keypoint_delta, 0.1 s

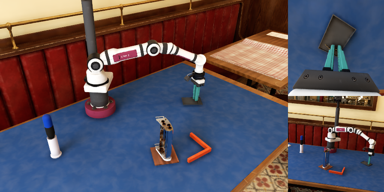R 307 787 1258, 0 100 0, -40 0 92, 10. Camera 804, 0 52 85, 100 0 0

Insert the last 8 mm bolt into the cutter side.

R500504500
